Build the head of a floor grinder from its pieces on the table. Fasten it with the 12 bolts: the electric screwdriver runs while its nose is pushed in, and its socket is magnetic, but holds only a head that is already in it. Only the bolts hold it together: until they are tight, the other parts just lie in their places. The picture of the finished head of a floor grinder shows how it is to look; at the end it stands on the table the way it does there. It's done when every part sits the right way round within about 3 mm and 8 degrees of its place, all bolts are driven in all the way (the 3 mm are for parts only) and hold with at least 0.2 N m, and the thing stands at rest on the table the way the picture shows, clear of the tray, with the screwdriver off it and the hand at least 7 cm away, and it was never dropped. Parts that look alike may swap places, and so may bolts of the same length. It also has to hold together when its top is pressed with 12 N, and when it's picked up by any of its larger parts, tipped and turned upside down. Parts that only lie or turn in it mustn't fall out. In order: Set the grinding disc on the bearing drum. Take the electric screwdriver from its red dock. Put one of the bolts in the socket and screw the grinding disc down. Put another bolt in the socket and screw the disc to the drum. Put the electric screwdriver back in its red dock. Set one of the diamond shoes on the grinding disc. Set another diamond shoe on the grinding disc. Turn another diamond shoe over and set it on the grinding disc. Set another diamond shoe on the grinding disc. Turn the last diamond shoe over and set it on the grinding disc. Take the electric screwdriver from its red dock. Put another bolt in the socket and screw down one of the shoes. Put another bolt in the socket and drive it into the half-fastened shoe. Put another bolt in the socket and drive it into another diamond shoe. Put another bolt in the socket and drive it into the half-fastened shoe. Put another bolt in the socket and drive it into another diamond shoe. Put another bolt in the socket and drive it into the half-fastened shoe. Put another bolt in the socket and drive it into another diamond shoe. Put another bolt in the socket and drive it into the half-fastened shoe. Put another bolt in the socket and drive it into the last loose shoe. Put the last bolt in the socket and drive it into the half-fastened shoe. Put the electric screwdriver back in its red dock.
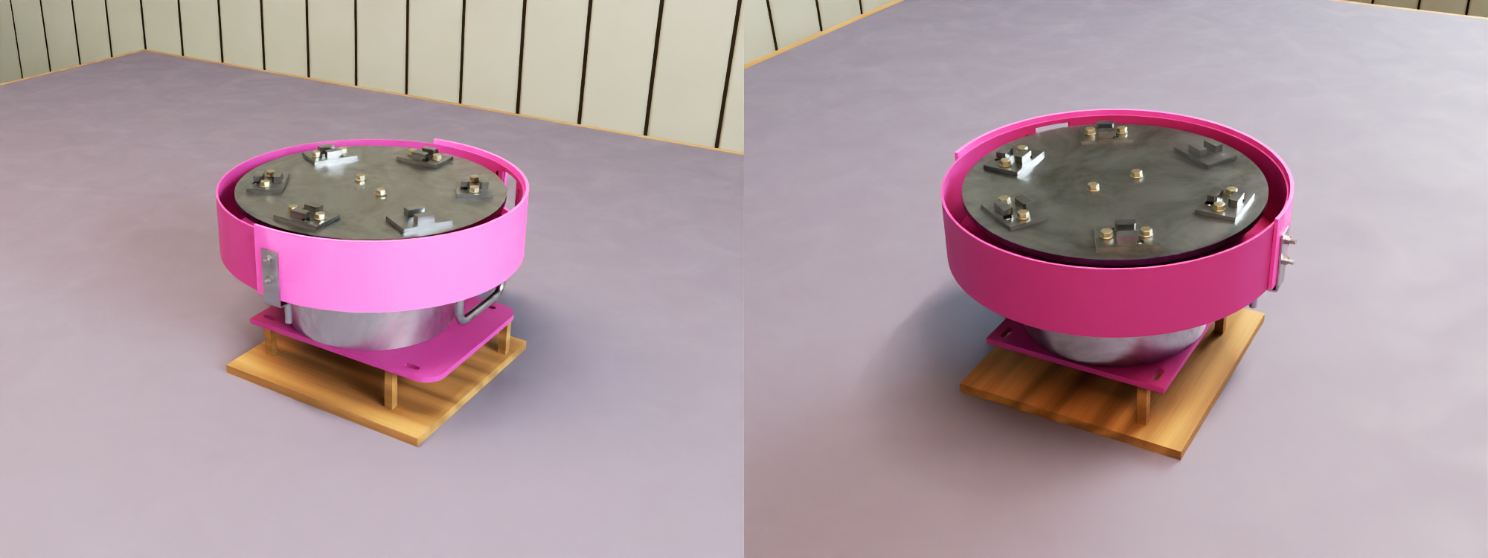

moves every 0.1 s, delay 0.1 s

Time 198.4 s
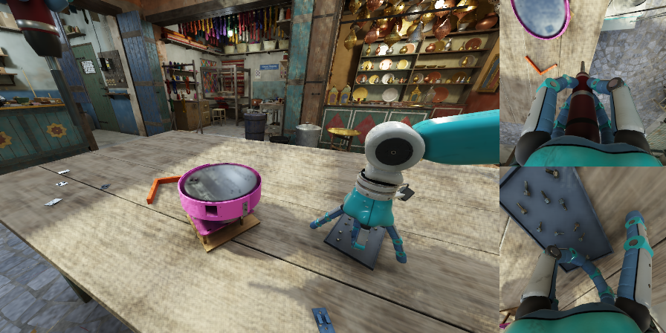C525 R558574314500600500450500413000t500496611i578500621m500507611r415500618e612497271 L443477309500600500555500417022t500517623i518500622m500482622r481500622e380445281 E507525

Lt499477486i467498475m496535474r536498472
Lt499477486i467498475m496535474r536498472
Lt499477486i467498475m496535474r536498472
Lt499477486i467498475m496535474r536498472
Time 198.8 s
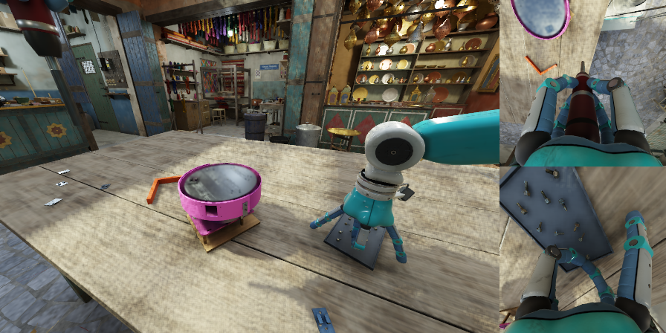C525 R558574314500600500450500413000t500496611i578500621m500507611r415500618e612497271 L443477309500600500555500417022t500517623i518500622m500482622r481500622e380445281 E507525

Lt499477486i467498475m496535474r536498472
Lt499477486i467498475m496535474r536498472
Lt499477486i467498475m496535474r536498472
Lt499477486i467498475m496535474r536498472
